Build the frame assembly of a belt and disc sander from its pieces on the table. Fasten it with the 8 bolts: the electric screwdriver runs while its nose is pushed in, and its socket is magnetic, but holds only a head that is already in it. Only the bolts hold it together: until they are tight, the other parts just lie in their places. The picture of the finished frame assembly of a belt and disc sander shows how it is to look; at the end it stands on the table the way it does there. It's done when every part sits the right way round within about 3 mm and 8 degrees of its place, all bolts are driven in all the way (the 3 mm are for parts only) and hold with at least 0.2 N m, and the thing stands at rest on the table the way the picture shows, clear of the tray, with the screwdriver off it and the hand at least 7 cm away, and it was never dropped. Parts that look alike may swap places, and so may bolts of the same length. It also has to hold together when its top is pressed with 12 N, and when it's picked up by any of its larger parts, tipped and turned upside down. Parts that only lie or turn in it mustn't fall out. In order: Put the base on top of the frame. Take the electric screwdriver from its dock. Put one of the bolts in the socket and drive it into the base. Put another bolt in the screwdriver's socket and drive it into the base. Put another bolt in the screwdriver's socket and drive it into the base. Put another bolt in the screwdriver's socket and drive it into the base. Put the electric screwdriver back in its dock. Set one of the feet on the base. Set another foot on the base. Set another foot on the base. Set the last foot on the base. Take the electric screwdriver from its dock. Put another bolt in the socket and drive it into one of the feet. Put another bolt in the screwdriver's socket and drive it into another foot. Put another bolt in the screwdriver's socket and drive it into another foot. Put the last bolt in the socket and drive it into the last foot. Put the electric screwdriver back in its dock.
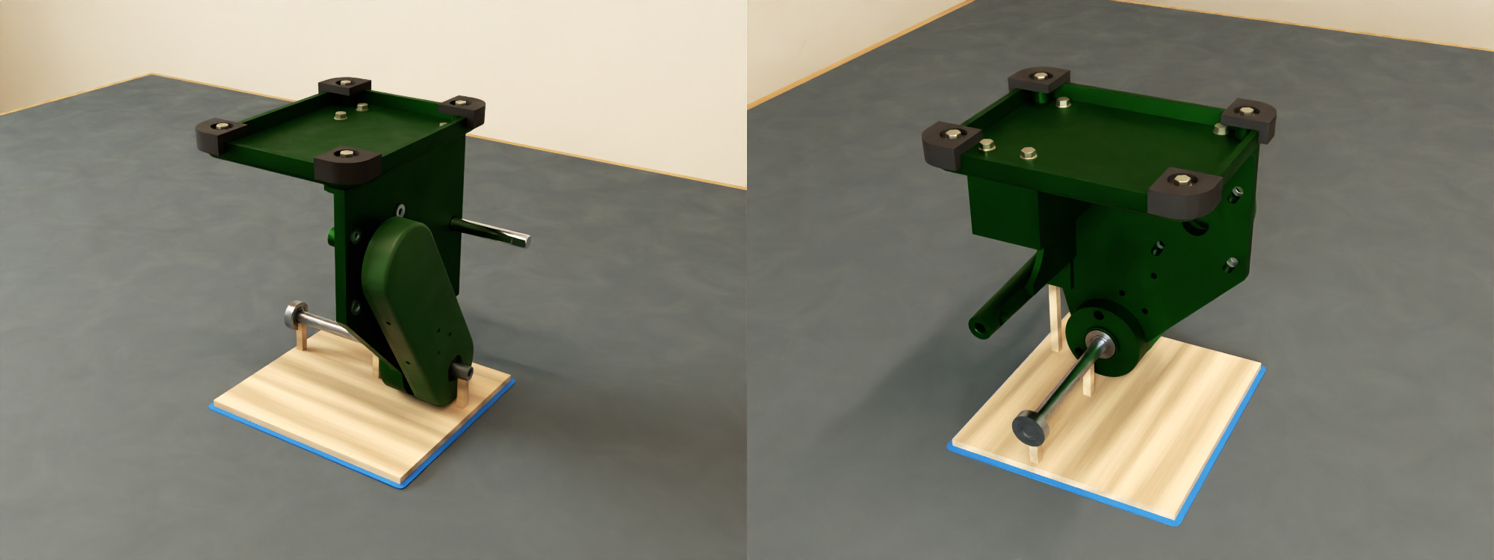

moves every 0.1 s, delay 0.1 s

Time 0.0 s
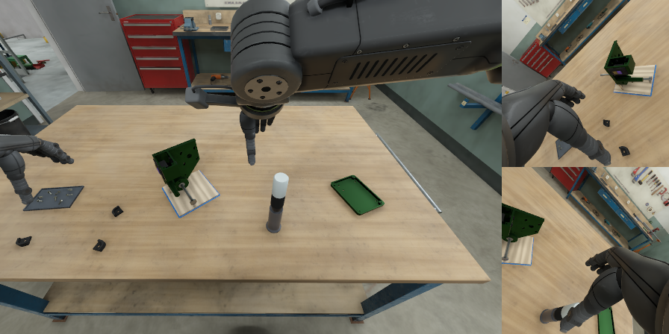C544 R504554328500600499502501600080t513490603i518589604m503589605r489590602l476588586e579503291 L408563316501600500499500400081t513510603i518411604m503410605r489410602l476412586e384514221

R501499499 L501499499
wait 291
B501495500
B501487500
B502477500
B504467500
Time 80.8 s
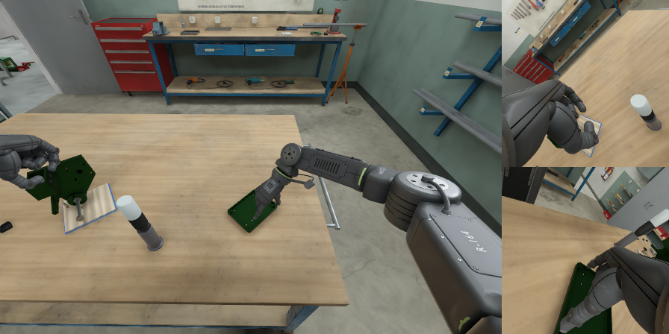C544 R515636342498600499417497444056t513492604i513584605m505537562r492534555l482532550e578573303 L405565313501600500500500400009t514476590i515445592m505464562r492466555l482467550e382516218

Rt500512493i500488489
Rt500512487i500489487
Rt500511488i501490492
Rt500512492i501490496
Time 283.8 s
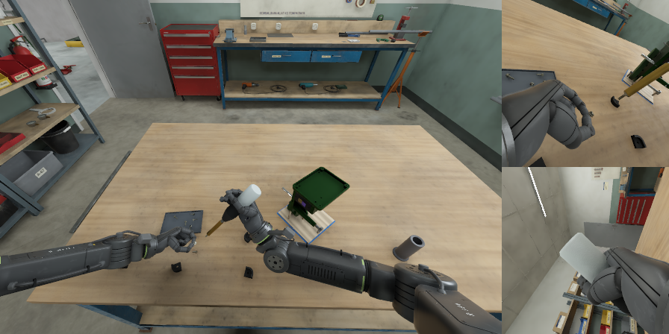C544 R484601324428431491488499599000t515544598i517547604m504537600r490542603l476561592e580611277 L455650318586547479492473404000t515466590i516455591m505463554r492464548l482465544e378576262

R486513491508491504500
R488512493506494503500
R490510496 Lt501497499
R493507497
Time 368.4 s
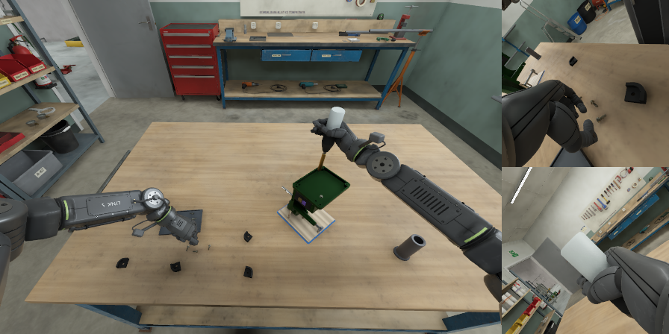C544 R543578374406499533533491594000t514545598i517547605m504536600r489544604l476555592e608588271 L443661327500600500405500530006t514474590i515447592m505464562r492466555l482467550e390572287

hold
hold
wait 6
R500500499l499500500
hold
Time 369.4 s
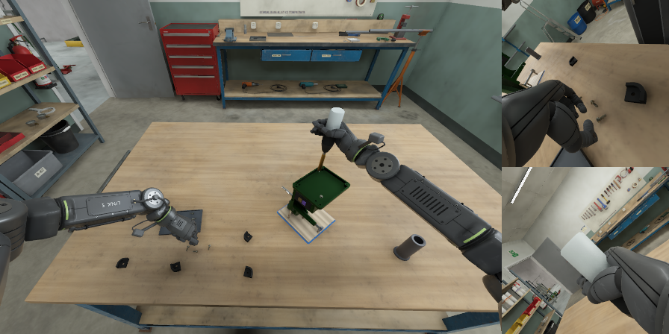C544 R543578374406499533533491594000t514545598i517547605m504536600r489544605l476555592e608588271 L443661327500600500405500530006t514474590i515447592m505464562r492466555l482467550e390572287

Rl500499500
hold
hold
hold
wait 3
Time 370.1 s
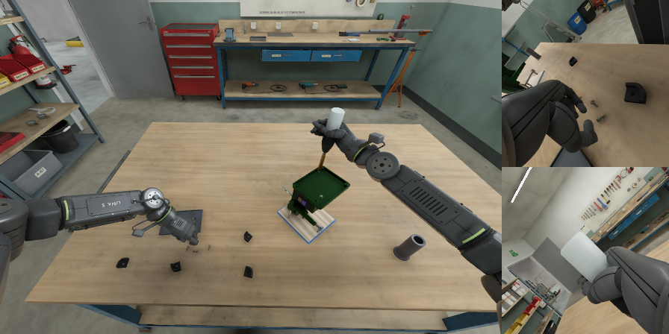C544 R543578374406499533533491594000t515545598i517547605m504536600r489544604l476555592e608588271 L443661327500600500405500530006t514474590i515447592m505464562r492466555l482467550e391573288

hold
Rl501499500
R499500498
R499501498
R500502498
R501502498
R502501499l500499500
R503501498
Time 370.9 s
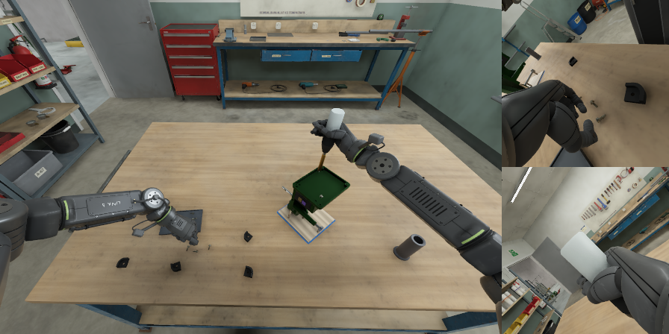C544 R543579374406500533533491594000t515545598i517547605m504536600r489544604l476555592e608590271 L443661328500600500405500530006t514474590i515447592m505464562r492466555l482467550e391573288

hold
R501502499
R500502499
hold
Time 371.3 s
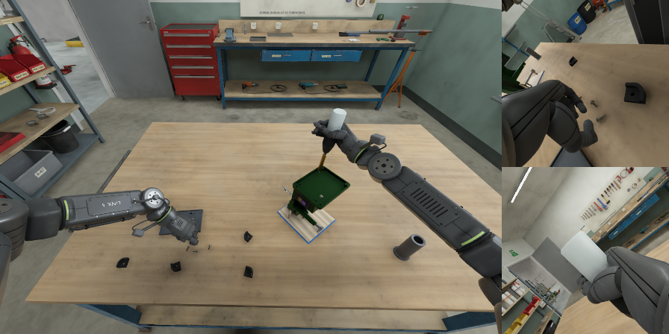C544 R544579374406499533533491594000t515545598i517547605m504536600r489544604l476555592e607591270 L443661328500600500405500530006t514474590i515447592m505464562r492466555l482467550e391573288

hold
hold
R500502499t508527477
hold
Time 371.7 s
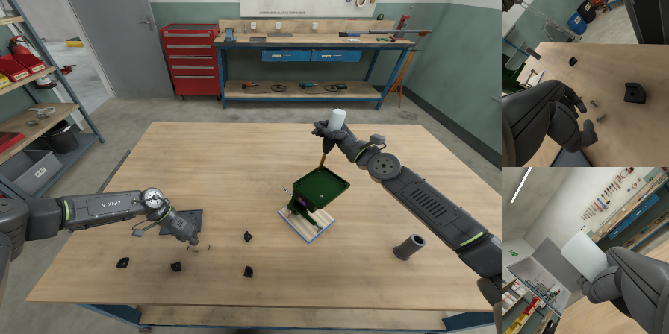C544 R544579374406500533533491594000t515545598i517547605m504536600r489544604l476555592e607591270 L443661328500600500405500530006t514474590i515447592m505464562r492466555l482467550e391573288

hold
hold
hold
hold
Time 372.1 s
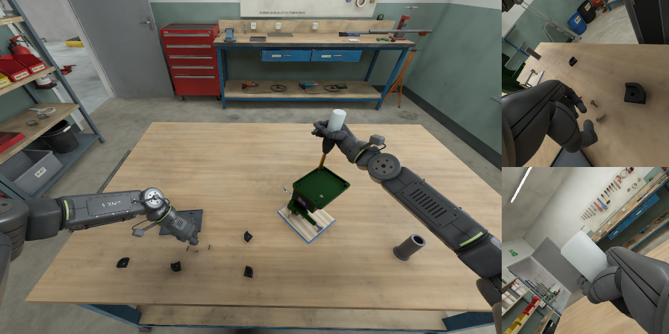C544 R544579374406500533533491594000t515545598i517547605m504536600r489544604l476555592e607591270 L443661328500600500405500530006t514474590i515447592m505464562r492466555l482467550e391573288

R500502499
hold
hold
hold
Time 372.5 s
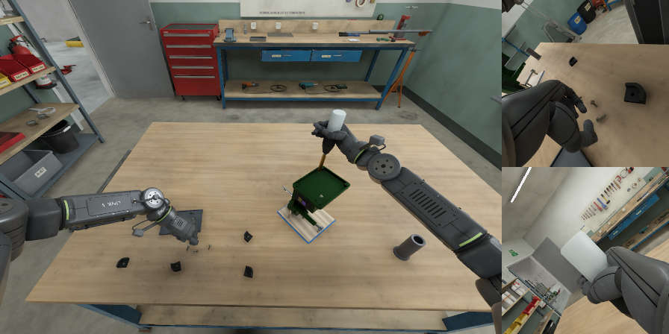C544 R544579374406500533533491594000t515545598i517547605m504536600r489544604l476555592e607591270 L443661328500600500405500530006t514474590i515447592m505464562r492466555l482467550e391573288

Rt508527478
hold
hold
R500501499
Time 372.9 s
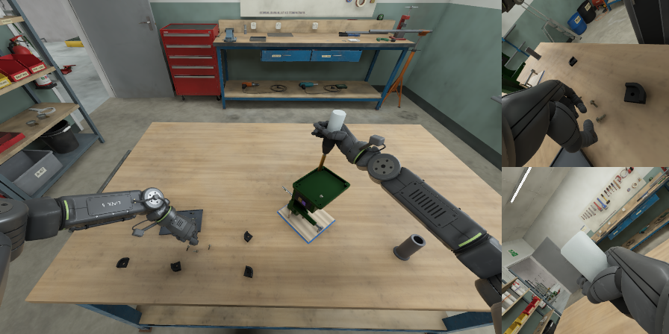C544 R544579374406500533533491594000t515545598i517547605m504536600r489544604l476555592e607592270 L443661328500600500405500530006t514474590i515447592m505464562r492466555l482467550e391573288

R500502499
hold
hold
hold
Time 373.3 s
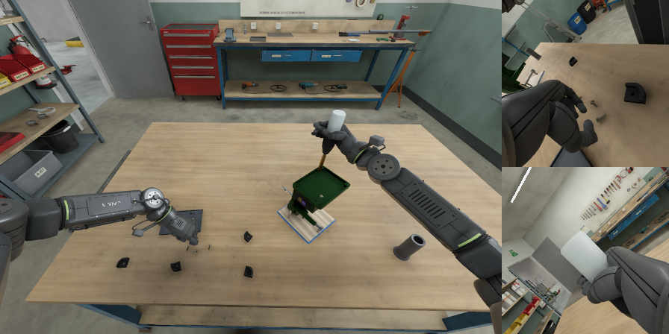C544 R544580374406499533533491594000t515545598i517547605m504536600r489544604l476555592e606592270 L443661328500600500405500530006t514474590i515447592m505464562r492466555l482467550e391573288

R500502498
hold
hold
hold
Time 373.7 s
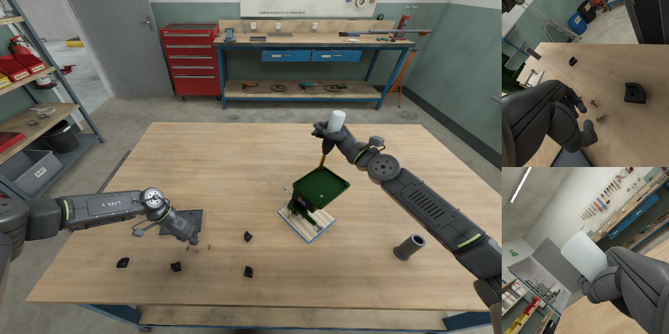C544 R544580374406499533533491594000t515545598i517547605m504536600r489544604l476555592e606592270 L443661328500600500405500530006t514474590i515447592m505464562r492466555l482467550e391573288

hold
hold
hold
Re467543496
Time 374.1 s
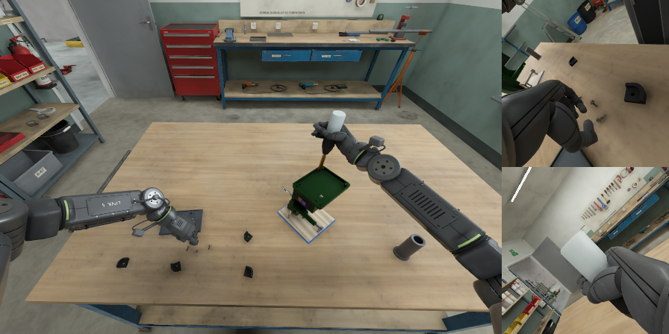C544 R544580374406500533533491594000t515545598i517547605m504536600r489544604l476555592e606592270 L443661328500600500405500530006t514474590i515447592m505464562r492466555l482467550e391573288

hold
hold
hold
hold
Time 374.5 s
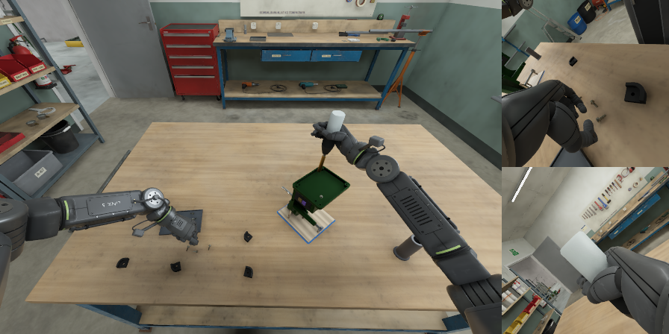C544 R544580374406500533533491594000t515545598i517547605m504536600r489544604l476555592e599602268 L443661327500600500405500530006t514474590i515447592m505464562r492466555l482467550e391573288

hold
L500497499499498499500
L500494499499496498500
L500492499498493496500
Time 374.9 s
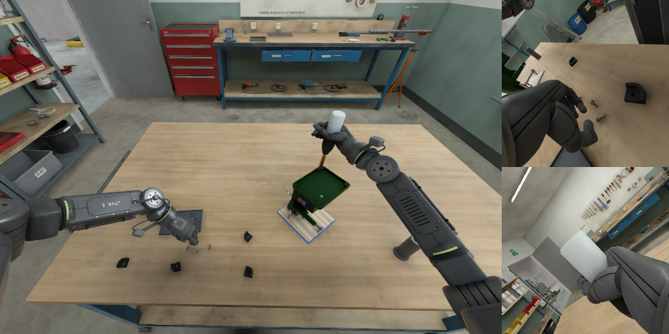C544 R544580374406500533533491594000t515545598i517547605m504536600r489544604l476555592e599603269 L443661327501600500404501529006t514474590i515447592m505464562r492466555l482467550e390572287

Rt507527478 L500491499497490495500
L499493498496486492500
L499494498495482490500
L498495498495480489500
